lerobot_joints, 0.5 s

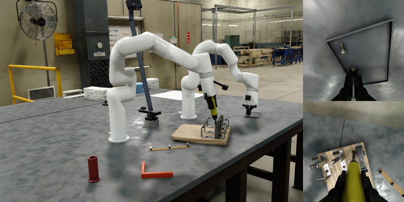R joints -9 11 49 114 -14 49 36, 497 -5 213, 18 9 -98, 19 -98 -6, 33. L joints -55 22 7 123 10 47 36, 382 641 31, 1 -26 -97, 100 3 0, 3. Camera 1361 -1286 538, -71 68 -19, 69 72 -4
{"right_j1.pos": -8.7, "right_j2.pos": 10.7, "right_j3.pos": 48.5, "right_j4.pos": 113.7, "right_j5.pos": -13.7, "right_j6.pos": 48.7, "right_j7.pos": 36.1, "right_grip.pos": 37, "left_j1.pos": -54.9, "left_j2.pos": 21.8, "left_j3.pos": 7.1, "left_j4.pos": 123.2, "left_j5.pos": 10.4, "left_j6.pos": 46.6, "left_j7.pos": 35.6, "left_grip.pos": 3}

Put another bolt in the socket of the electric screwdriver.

{"right_j1.pos": -7.7, "right_j2.pos": 13.3, "right_j3.pos": 47.9, "right_j4.pos": 110.6, "right_j5.pos": -15.1, "right_j6.pos": 51.7, "right_j7.pos": 36.6, "right_grip.pos": 0, "left_j1.pos": -54.9, "left_j2.pos": 21.8, "left_j3.pos": 7.1, "left_j4.pos": 123.2, "left_j5.pos": 10.5, "left_j6.pos": 46.6, "left_j7.pos": 35.6, "left_grip.pos": 0}
